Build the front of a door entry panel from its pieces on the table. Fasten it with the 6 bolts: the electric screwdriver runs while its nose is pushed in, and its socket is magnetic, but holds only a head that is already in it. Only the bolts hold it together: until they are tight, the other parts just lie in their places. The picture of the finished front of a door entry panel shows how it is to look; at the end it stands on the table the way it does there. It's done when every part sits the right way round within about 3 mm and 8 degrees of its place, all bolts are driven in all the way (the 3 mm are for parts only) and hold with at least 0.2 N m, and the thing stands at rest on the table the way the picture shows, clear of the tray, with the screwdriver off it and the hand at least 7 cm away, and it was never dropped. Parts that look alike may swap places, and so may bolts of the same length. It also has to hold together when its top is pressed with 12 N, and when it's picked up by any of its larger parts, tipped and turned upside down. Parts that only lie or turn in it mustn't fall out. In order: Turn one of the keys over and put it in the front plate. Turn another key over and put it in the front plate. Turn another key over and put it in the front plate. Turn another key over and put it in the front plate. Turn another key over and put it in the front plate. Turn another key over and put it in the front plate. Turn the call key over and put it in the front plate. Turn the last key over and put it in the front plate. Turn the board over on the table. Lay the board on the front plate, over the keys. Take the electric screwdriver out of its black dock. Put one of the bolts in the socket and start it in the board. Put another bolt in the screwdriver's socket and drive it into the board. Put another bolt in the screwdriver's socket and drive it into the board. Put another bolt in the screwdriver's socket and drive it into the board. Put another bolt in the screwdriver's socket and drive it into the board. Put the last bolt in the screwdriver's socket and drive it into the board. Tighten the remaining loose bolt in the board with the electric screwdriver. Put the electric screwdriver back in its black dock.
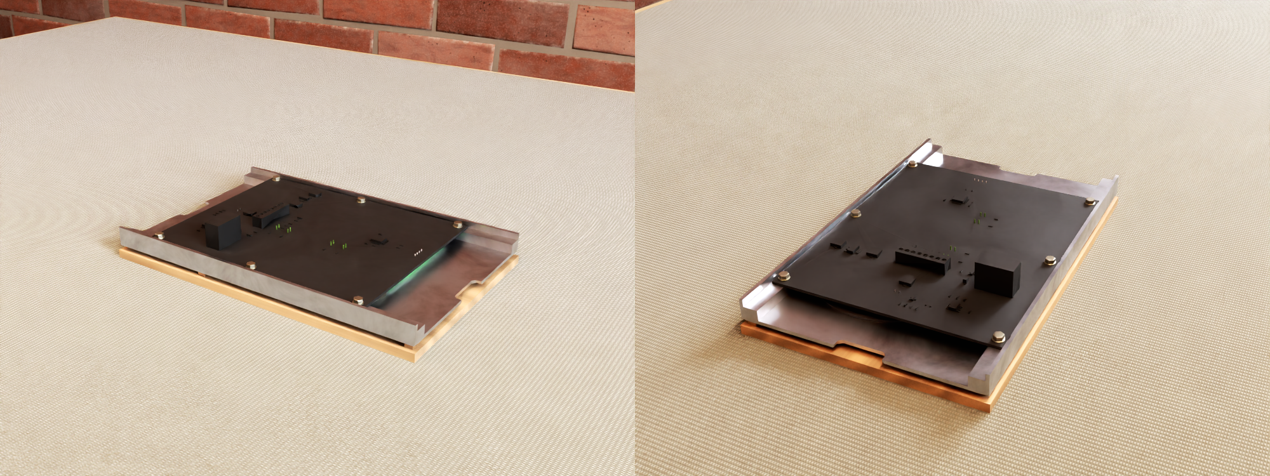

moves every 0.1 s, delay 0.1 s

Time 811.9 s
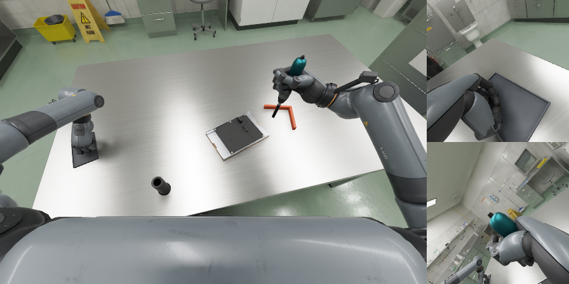C560 R539573341403499478478499597000t538559605i524538569m506537569r487533563e613593242 L366652334482598507491492599000t518460606i525446607m506456569r487460562e384567276 E500560

Ri500509487m502508490r501509492 L500499500t500499500m500500497r500500497
Ri500509487m502508490r501509492 L500498500m500500497r500499498
Ri500509487m502507490r501509492 L500495500t500498500i500501500m500500497r500499498
Ri500509488m502507490r501509492 L500492500m500499498r500499499
Ri500509488m502508490r501509492 L500492500i500502500r500499499
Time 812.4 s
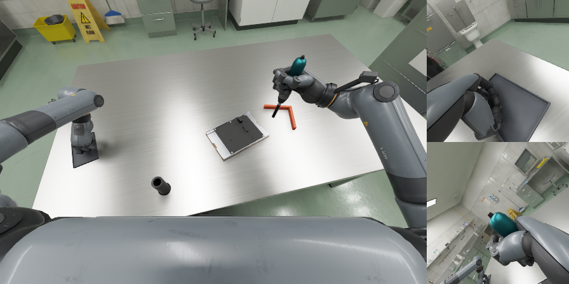C560 R539573341403499478478500597000t538559605i524538569m506537569r487533563e613593242 L366651334482598507491492599000t517460606i525446607m506456565r487459558e383566276 E500560

Ri500509487m502508490r501509492 Lr500499499
Ri500509487m502507490r501509492 Li500503499
Ri500509487m502507490r501509492 Lt501498500
Ri500509487m502508490r501509492 Lt501498499
Ri500509487m502508490r501509492 Li500502499
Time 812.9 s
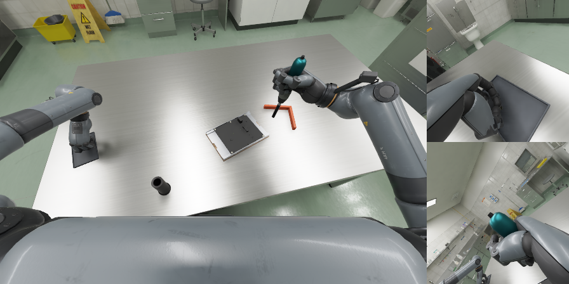C560 R539573341403499478478499597000t538559605i524538569m506537569r487533563e613593242 L366650334482598507491492599000t517459606i525447608m506455564r487458557e383565276 E500560

Ri500509487m502508490r501509492 Lr500500501
Ri500509487m502507490r501509492 Lt500498500m500500501
Ri500509488m502507490r501509492
Ri500509488m502508490r501509492
Ri500509487m502508490r501509492 Li500503499
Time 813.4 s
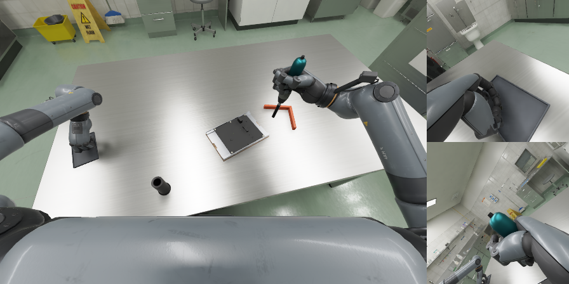C560 R539573341403499478478499597000t538559605i524538569m506537569r487533563e613593242 L366650334482598507491492599000t517459606i525447608m506455565r487458558e383565276 E500560

Ri500509487m502507490r501509492
Ri500509487m502507490r501509492 Lt501498499
Ri500509487m502508490r501509492 Li500503498
Ri500509487m502508490r501509492 Lt501497499
Ri500509487m502508490r501509492
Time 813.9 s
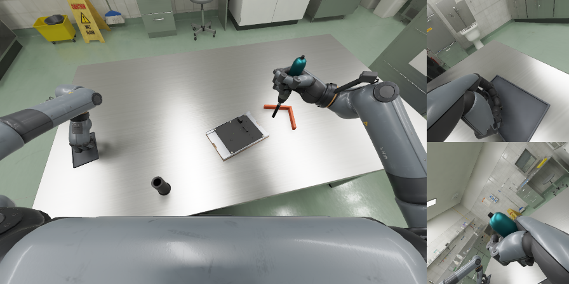C560 R539573341403499478478499597000t538559605i524538569m506537569r487533563e613593242 L366650334482598507491492599000t517459607i524447609m506455565r487458558e383565276 E500560

Ri500509488m502507490r501509492
Ri500509488m502507490r501509492
Ri500509487m502508490r501509492
Ri500509487m502508490r501509492
Ri500509487m502508490r501509492
Ri500509487m502507490r501509492
Ri500509487m502507490r501509492
Ri500509487m502508490r501509492
Ri500509488m502508490r501509492
Ri500509488m502508490r501509492
Ri500509487m502507490r501509492
Ri500509487m502507490r501509492
Ri500509487m502508490r501509492
Ri500509487m502508490r501509492
Ri500509487m502508490r501509492
Ri500509487m502507490r501509492
Ri500509488m502507490r501509492
Ri500509488m502508490r501509492
Ri500509487m502508490r501509492
Ri500509487m502507490r501509492
Ri500509487m502507490r501509492
Ri500509487m502508490r501509492
Ri500509487m502508490r501509492
Ri500509487m502508490r501509492
Ri500509488m502507490r501509492
Ri500509488m502507490r501509492
Ri500509487m502508490r501509492
Ri500509487m502508490r501509492
Ri500509487m502507490r501509492
R499499499i500509487m502507490r501509492 L501497500
R494499498500499500500i500509487m502508490r501509492 L503490503
R489498497499498500500i500509487m502508490r501509492e502497504 L506485506501501500500
